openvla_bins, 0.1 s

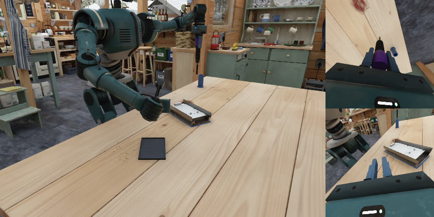R -21 -24 900, 7 -14 99, 100 3 -6, 14. L 223 -393 1358, 0 93 36, -29 -34 89, 35. Base. Camera 436, 0 -93 -36

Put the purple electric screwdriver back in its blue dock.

128 128 128 128 128 128 33 134 120 144 129 133 130 0 128 128 128
